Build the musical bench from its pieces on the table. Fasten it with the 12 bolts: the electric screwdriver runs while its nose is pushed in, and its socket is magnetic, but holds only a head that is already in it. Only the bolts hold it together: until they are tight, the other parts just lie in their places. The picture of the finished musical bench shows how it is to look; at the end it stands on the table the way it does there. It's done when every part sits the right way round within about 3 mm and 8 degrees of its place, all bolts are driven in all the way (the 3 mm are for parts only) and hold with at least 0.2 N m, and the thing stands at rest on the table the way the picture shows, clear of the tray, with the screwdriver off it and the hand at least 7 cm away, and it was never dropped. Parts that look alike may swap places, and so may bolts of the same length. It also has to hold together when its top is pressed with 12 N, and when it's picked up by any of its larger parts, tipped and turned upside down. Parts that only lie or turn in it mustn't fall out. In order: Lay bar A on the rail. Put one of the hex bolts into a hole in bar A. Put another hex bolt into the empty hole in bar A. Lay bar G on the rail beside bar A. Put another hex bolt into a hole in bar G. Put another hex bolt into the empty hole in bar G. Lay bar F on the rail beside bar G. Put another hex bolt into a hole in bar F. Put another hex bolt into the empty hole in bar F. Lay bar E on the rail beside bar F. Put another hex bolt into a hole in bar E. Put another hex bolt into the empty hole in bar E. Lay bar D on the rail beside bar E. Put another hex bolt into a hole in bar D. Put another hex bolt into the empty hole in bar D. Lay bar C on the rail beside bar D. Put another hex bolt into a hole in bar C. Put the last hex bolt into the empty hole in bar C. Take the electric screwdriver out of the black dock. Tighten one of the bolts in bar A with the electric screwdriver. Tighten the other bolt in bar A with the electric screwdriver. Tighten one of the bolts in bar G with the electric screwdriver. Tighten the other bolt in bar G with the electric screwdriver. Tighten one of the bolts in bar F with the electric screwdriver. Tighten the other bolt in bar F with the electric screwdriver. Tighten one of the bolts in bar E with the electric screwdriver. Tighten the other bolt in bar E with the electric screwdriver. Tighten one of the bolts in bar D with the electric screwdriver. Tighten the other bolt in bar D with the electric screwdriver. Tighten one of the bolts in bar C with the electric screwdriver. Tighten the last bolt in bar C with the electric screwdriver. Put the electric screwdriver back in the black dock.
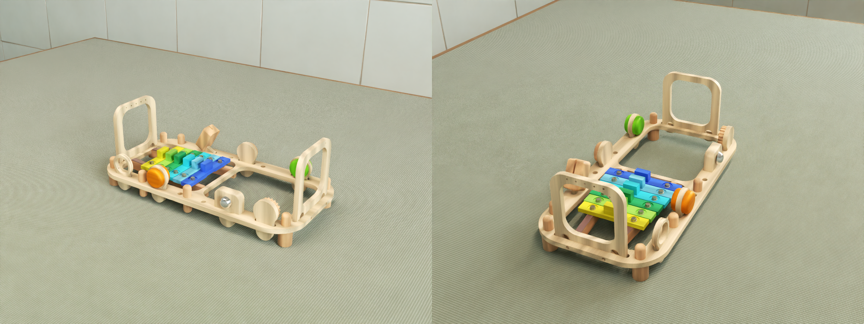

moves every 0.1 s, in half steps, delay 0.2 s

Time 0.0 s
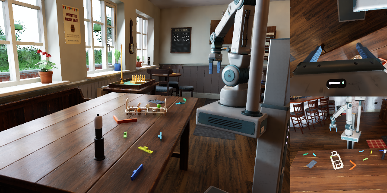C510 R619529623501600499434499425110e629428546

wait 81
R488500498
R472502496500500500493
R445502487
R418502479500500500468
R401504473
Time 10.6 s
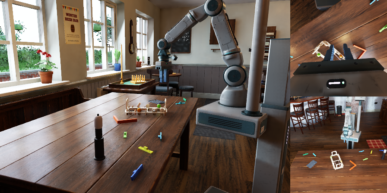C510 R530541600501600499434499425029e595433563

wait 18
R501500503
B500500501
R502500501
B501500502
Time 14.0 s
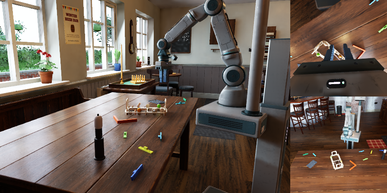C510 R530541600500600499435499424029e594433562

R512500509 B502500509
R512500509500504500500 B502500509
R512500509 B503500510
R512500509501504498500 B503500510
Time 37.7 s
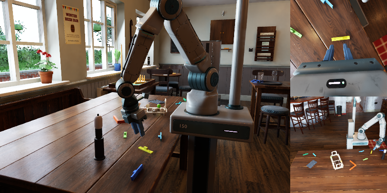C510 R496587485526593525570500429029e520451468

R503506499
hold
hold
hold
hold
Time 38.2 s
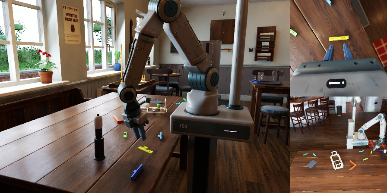C510 R497590484525594525571500430029e519453465

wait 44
R503504503
R508512507
R515526512
R520538516
R520542516
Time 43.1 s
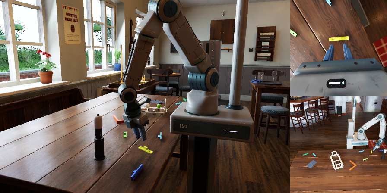C510 R498591485525594525571500430029e518454465

R513540511498498499500
R505532508
R503520503500500500500
R502512501
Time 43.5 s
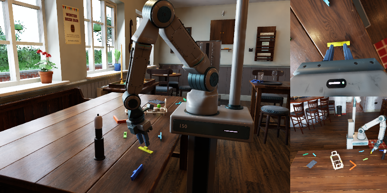C510 R502600488525594525572499430029e511460464

R501508498
R498508499
R498508499
R500506500
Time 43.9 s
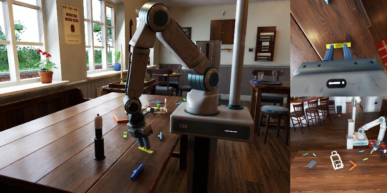C510 R502603488525594525571499430029e509462464

R500504500
R500504500
R500502500
hold
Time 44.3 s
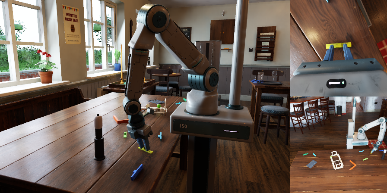C510 R502604488525594525571499430029e509463463

R502500501500500500496
hold
R500500500500500500496
hold
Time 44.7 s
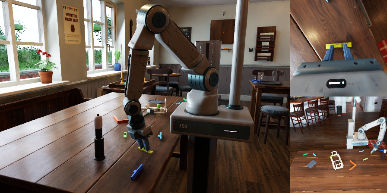C510 R502605488525594525571499430025e508463463

R500500500500500500496
R500500500
R500500500500500500496
hold
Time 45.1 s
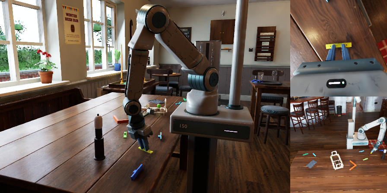C510 R502605488525594525571499430017e508463463

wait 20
R500492500500498500500
R499478502500496500500
R495456502500488500500e538464502
R482430502497472501500
R470414501494456504500
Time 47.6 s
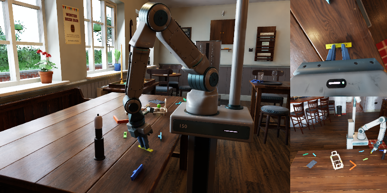C510 R502602489524594525573499432017e510461464

R461414506492446505500
R455422511487442506500
R452432514483442506500
R451442515481442505500
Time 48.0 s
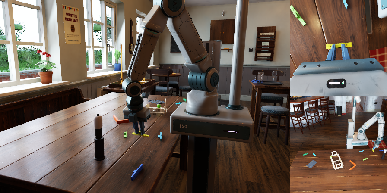C510 R494582490511596526594499465017e526445474

R451448515480442503500
R448452512480442501500
R444456511481442499500
R441460509486440497500
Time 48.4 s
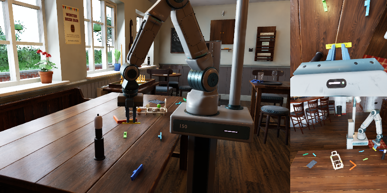C510 R484572492501599515600499502017e530438487

R436462510493438497500
R434466511499438502500
R436470512506440507500
R435474513512440509500
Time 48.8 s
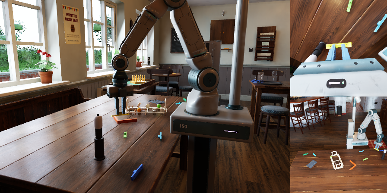C510 R470562495497600506587499550017e529437499

R431476512513440511500
R425480512510440513500
R420486514508440514500
R413494514506442513500
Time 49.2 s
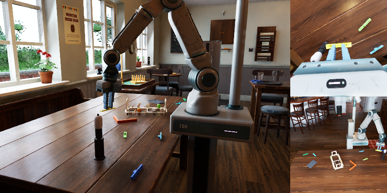C510 R457558497488599511561499579017e528438500

R411500513504444512500
R420510512503452510500
R439522513500462506500
R462528509499474502500
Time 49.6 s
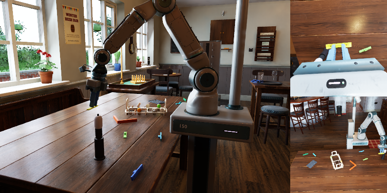C510 R438557501476597507523499597017e520441504

R485526505499486502500
R497518501499494502500e488508515
hold
hold
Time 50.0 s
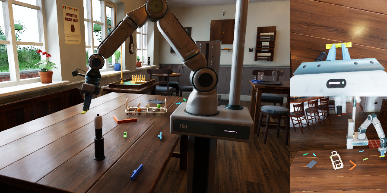C510 R431562502473596502507500600017e513446509

hold
hold
hold
B497500500
B490500500
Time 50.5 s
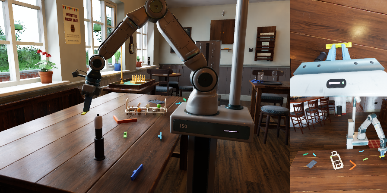C510 R432563502473596502506500600017e512446511

B483500500
B476500500
B469500500
B463500500
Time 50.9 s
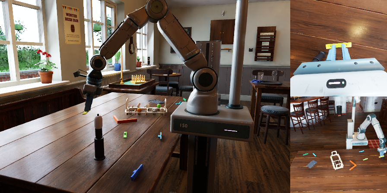C510 R433563507473596502506500600017e515446517

B457500500
B451500500
B446500500
B442500500
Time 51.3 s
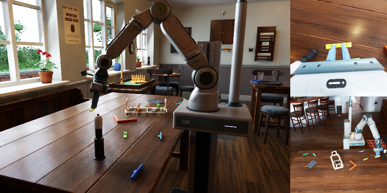C510 R439563522473596502506500600017e521446534

B438500499
R500500500 B434500500
B431500500
B428500500
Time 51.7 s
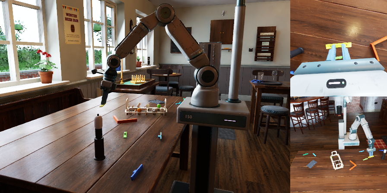C510 R447563546473596502507500600017e529446558

B427500500
B426500500
B426500500
B426500500
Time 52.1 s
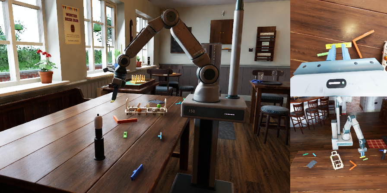C510 R457563575473596502506500600017e540446588

B427500500
B429500500
B432500499
B435500499
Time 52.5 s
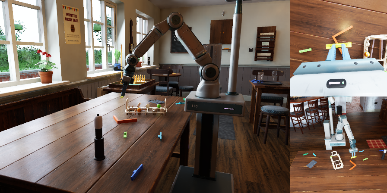C510 R467563601473596502506500600017e548446610

B438500500
B443500500
B448500500
B453500500
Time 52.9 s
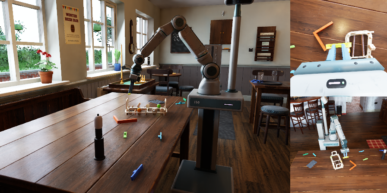C510 R477563631473596502507500600017e559446642

B458500500
B464500500
B471500500
B478500500
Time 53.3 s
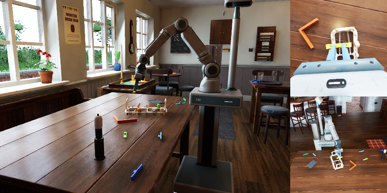C510 R484563649473596502507500600017e565446659

B485500500
B492500500
hold
hold
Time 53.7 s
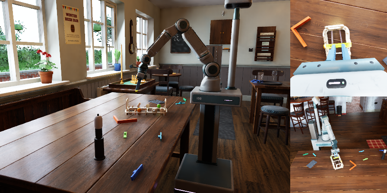C510 R487563657473596502507500600017e568446666

hold
hold
hold
hold
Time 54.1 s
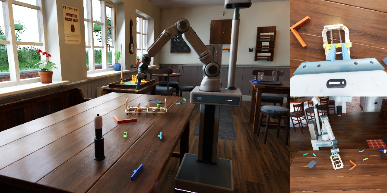C510 R487563657473596502507500600017e568446666

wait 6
R507502494
R513506488501500503500
R520510476502498507500e509492493
R527516468500498511500
R526520471500498511500
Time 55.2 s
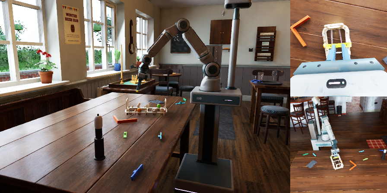C510 R488564656472596502506499600017e569446665

R519522477
R509518487500500504500
R504514495
hold
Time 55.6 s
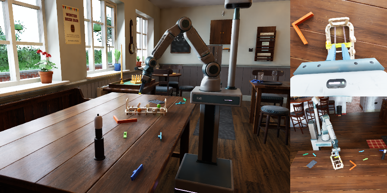C510 R493568650466594502505500600017e570445660

R502502501
hold
R500500500
hold
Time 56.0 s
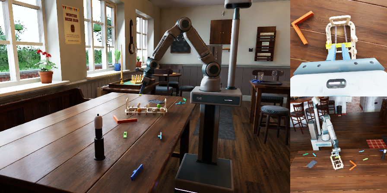C510 R493569650465594502505500600017e569445659

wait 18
R497504501
R492510505
R482522508
R473540509
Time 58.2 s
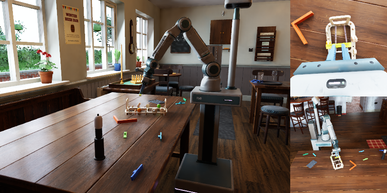C510 R493570650465594502505500600017e568446659

R469554507
R469558507
R475554510
R484546509
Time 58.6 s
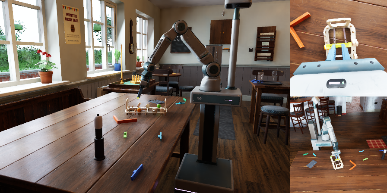C510 R487579652465594502505500600017e559453659

R490534505
R495522502
R497512501
R497506501500502500500
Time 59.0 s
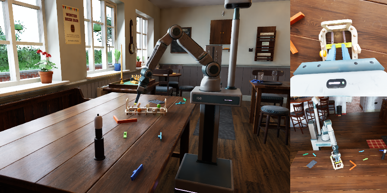C510 R484587653465594502505500600017e554458659

R500500500
hold
hold
R500500500
